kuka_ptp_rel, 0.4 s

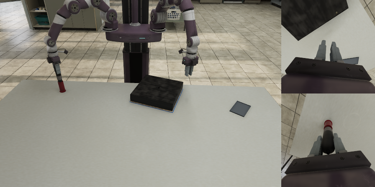R joints 48 44 42 56 -1 38 0, 366 -537 177, -1 -1 -100, 74 67 -1, 35. L joints 30 38 28 86 0 27 0, 421 396 214, 0 0 -100, -50 87 0, 18. Torso joints 840. Base. Camera 1644 138 877, -82 -4 -56, -5 100 0

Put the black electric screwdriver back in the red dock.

R: PTP_REL {A1 0.11, A2 -0.13, A3 0.25, A4 0.17, A5 0.06, A6 -0.50, A7 -0.14}
R: GRIP(59.9)
L: PTP_REL {A1 0.03, A2 -0.08, A3 0.03, A4 0.08, A5 0.02, A6 -0.05, A7 -0.05}
